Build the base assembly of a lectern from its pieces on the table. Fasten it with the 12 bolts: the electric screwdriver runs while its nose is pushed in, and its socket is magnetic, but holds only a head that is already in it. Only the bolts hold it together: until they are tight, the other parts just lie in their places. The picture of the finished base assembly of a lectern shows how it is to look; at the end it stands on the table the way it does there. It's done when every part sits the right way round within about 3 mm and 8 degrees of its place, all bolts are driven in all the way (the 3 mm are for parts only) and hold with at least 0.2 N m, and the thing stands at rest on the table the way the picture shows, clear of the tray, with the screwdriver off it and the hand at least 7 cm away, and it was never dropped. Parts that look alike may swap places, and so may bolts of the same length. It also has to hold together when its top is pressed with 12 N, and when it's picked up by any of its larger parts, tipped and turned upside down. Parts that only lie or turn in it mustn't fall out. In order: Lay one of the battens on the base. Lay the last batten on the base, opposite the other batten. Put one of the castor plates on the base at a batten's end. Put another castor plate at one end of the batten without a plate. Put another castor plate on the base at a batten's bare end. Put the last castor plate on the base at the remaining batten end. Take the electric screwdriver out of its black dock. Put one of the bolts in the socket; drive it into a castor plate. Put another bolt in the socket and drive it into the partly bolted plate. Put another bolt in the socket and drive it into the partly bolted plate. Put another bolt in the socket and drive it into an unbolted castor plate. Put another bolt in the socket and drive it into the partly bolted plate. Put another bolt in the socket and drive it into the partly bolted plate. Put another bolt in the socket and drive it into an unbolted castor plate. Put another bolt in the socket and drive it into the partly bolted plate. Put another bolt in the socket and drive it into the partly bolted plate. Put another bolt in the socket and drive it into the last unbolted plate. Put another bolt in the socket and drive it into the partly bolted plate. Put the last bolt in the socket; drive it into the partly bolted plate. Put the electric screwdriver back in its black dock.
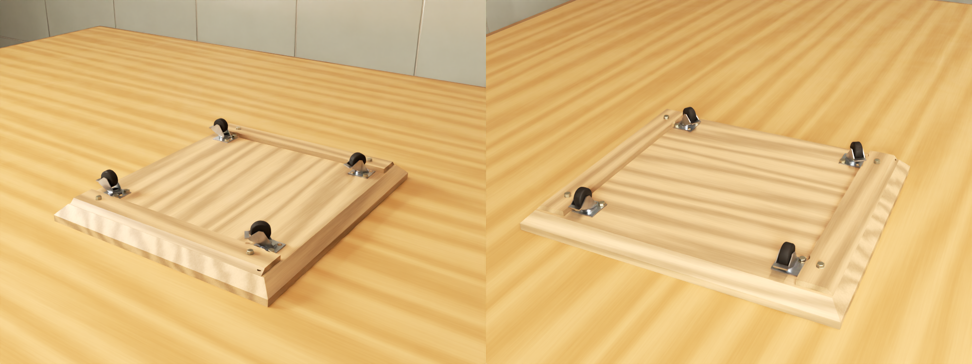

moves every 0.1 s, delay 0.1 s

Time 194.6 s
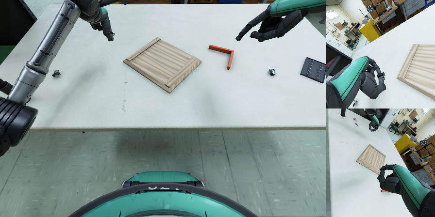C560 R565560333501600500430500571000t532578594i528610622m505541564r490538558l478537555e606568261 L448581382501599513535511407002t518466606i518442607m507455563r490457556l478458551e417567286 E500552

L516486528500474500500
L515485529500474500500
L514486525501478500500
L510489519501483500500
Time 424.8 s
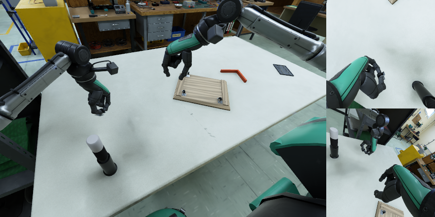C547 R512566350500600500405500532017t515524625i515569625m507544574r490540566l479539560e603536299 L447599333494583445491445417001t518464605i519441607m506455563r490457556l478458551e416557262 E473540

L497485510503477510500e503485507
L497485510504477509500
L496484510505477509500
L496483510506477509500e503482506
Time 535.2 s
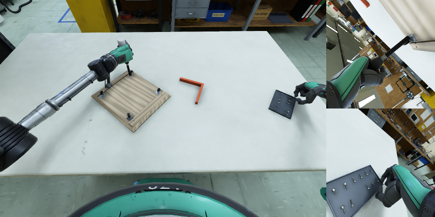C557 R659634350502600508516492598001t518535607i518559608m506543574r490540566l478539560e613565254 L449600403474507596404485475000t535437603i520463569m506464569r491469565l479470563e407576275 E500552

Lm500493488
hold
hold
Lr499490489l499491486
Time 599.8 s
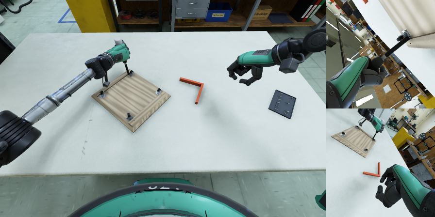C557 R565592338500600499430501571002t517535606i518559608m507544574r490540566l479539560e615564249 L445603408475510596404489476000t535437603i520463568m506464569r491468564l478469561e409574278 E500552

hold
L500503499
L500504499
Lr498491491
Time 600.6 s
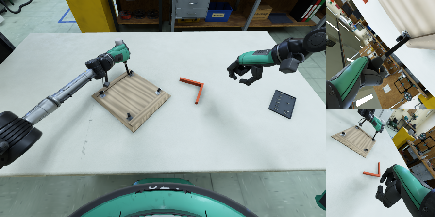C557 R565592338500600499430501571002t517535606i518559608m507544574r490540566l479539560e615564249 L445604408475510596404489476000t535437603i520463568m505464569r490468564l478469561e409575278 E500552

hold
hold
L500504499
Li502492488r499490491
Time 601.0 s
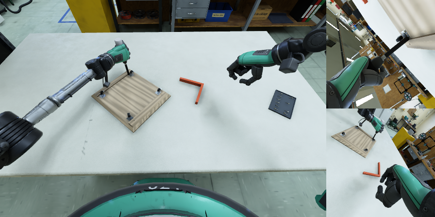C557 R565592338500600499430501571002t517535606i518559608m507544574r490540566l479539560e615564249 L445604408475510596404489476000t535437603i520463568m505464569r490468564l478469561e409575278 E500552

hold
Lm501493488
L500504499
hold
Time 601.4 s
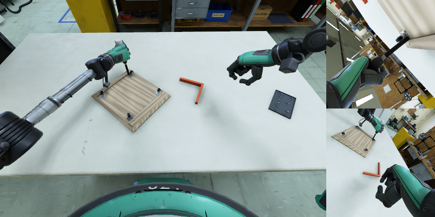C557 R565592338500600499430501571002t517535606i518559608m507544574r490540566l479539560e615564249 L445604408475510596404489476000t535437603i520463568m506464569r491468564l478469561e410575278 E500552

L500504499i501491488
Lr499491491
hold
L500504499
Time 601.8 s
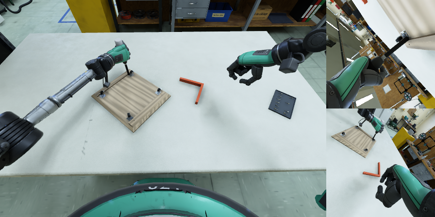C557 R565592338500600499430501571002t517535606i518559608m507544574r490540566l479539560e615564249 L445604408475510596404489476000t535437603i520463568m506464569r491468564l478469561e410575278 E500552

hold
Li500491488
L500504499
hold
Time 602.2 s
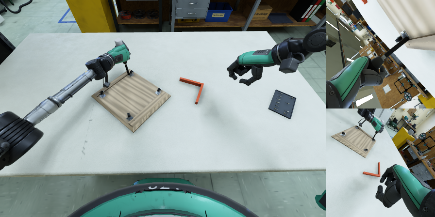C557 R565592338500600499430501571002t517535606i518559608m507544574r490540566l479539560e615564249 L445605408475510596404489476000t535437603i520463568m506464569r491468564l478469561e410575278 E500552

L500504499m500493488
hold
L500505499r500491491
hold
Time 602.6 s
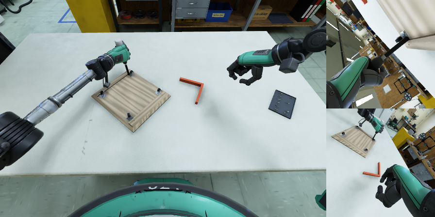C557 R565592338500600499430501571002t517535606i518559608m507544574r490540566l479539560e615564249 L445605408475510596404489476000t535437603i520463568m506464569r491468564l478469561e410575278 E500552

hold
Ll499491487
hold
Li501491488
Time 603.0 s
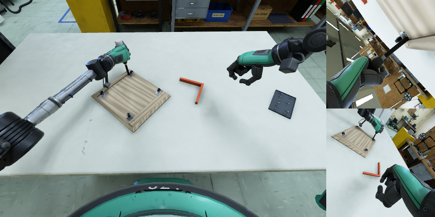C557 R565592338500600499430501571002t517535606i518559608m507544574r490540566l479539560e615564249 L445605408475510596404489476000t535437603i520463568m506464569r491468564l478470561e410576278 E500552

hold
Lr499491491
L500505499i501491488m500493489l500491488
hold
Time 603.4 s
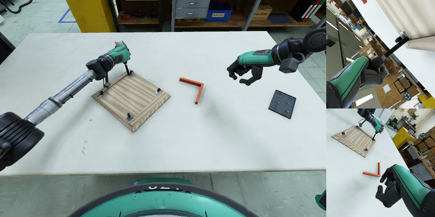C557 R565592338500600499430501571002t517535606i518559608m507544574r490540566l479539560e615564249 L445605408474510596404489475000t535437603i520463568m505464569r491468564l478470561e410576278 E500552

L500504499
hold
Ll501491487
L500505499
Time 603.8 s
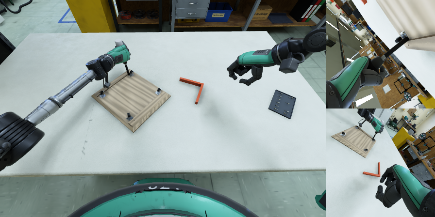C557 R565592338500600499430501571002t517535606i518559608m507544574r490540566l479539560e615564249 L445605408474510596404489476000t535437603i520463568m505464569r491468564l478470561e410576278 E500552

Lr498491491
L500504499
hold
hold
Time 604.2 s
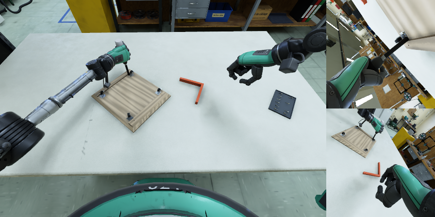C557 R565592338500600499430501571002t517535606i518559608m507544574r490540566l479539560e615564249 L445605408475510596404489476000t535437603i520463568m505464569r490468564l478470561e410576278 E500552

L500505499
L500501499
L500492499
L501488500r499490491l500491488
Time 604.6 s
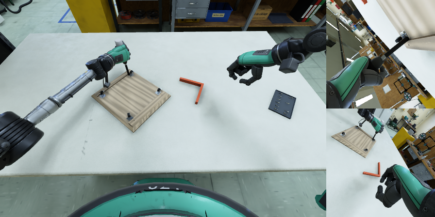C557 R565592338500600499430501571002t517535606i518559608m507544574r490540566l479539560e615564249 L445604408474510596404488476000t535437603i520463568m505464569r490468564l478470561e409575278 E500552

L501489500
hold
Lr499491491
hold
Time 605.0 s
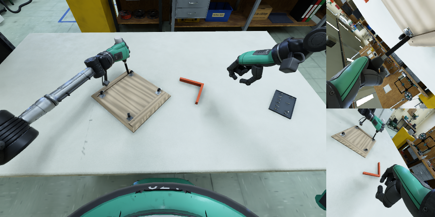C557 R565592338500600499430501571002t517535606i518559608m507544574r490540566l479539560e615564249 L445602408475510596404489476000t535437603i520463568m505464569r491468564l478469562e408574278 E500552

hold
Lm500493488
Li501491489
hold
L500497499
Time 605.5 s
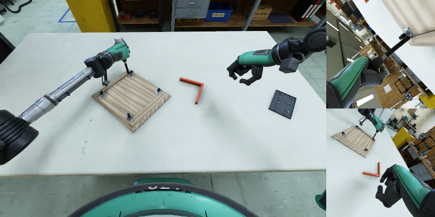C557 R565592338500600499430501571002t517535606i518559608m507544574r490540566l479539560e615564248 L445602408475509596404488476000t535437603i520463568m505464569r491468564l478469562e408574278 E500552

L500495499
L499492500
L499489499
L499487499
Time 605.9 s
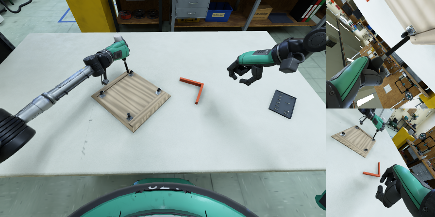C557 R565592338500600499430501571002t517535606i518559608m507544574r490540566l479539560e615564248 L445599408475509596404488476000t535437603i520463568m505464569r491468564l478469562e406572278 E500552

L499487499
L498489499r500491490
L500491499l500491487
hold
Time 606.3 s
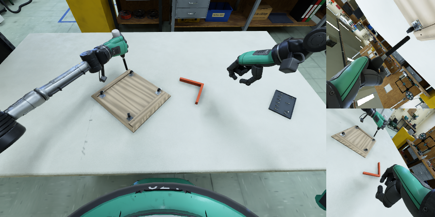C557 R565592338500600499430501571002t517535606i518559608m507544574r490540566l479539560e615564248 L444594407475509596404488476000t535437603i520463568m505464569r491468564l478469562e403568279 E500552

L500498500
hold
hold
Lr499491491
L500499499
hold
Lr498491491
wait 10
Lr499491490
hold
hold
hold
hold
hold
hold
hold
Lr500490491
hold
hold
hold
Lr499491491
hold
hold
hold
Lr498491491
hold
hold
hold
hold
hold
Li500491488
hold
hold
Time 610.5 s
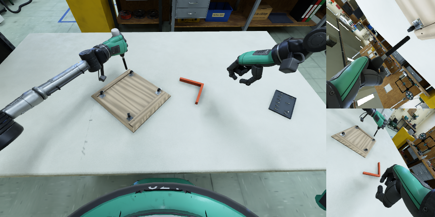C557 R565592338500600499430501571002t517535606i518559608m507544574r490540566l479539560e615564248 L444594407475509596404488476000t535437603i520463568m505464569r491468564l479469561e403568279 E500552

Ll501491486
Lr499491490
hold
Li501491488
hold
R503502501 L500493500l500491487
R507506505 L500483500
R513512510 L504474494500502500500
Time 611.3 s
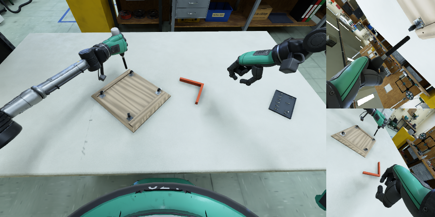C557 R567593339500600499430501571002t517535606i518559608m507544574r490540566l479539560e615565249 L445590407475509596404489476000t535437603i520463568m505464569r491468564l478470561e401565280 E500552

R519518515501500500500 L510470485500505500500
R523521517 L517474474499509500500
R524521518 L522482465499513501500
R523520519 L524489460499515501500r500490491
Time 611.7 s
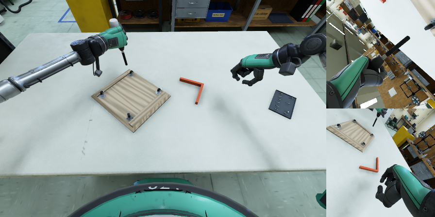C557 R576602347500600500430500571002t517535606i518559608m507544574r490540566l479539560e613567251 L452580397487509599401488488000t535437603i520463568m505464569r491468564l478470561e392556276 E500552

R523521518 L525491460500516501500
R522520518 L526491460500516500500m500493487
R522520519 L526490460500516500500
R522521519 L526490460499515501500
